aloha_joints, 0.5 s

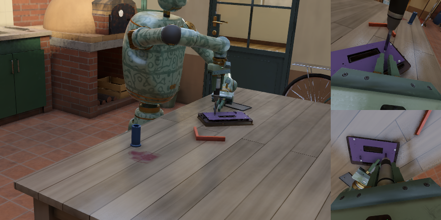R joints 115 30 -108 103 -107 92 -113, 486 -121 186, 0 0 -100, -41 -91 0, 31. L joints 50 26 -68 93 -101 36 -57, 475 -71 61, 14 -90 -40, -99 -15 0, 12. Torso joints 275. Base. Camera 1324 -1947 692, -50 81 -30, 84 54 5
[0.871, 0.449, -1.187, 1.626, -1.760, 0.621, -0.989, 0.11, 2.002, 0.528, -1.891, 1.793, -1.864, 1.600, -1.980, 0.28, 0.275, 0.000, 0.000, 0.000]

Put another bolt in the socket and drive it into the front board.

[0.871, 0.449, -1.187, 1.626, -1.761, 0.621, -0.989, 0.11, 2.002, 0.525, -1.892, 1.798, -1.869, 1.598, -1.971, 0.19, 0.275, 0.000, 0.000, 0.000]
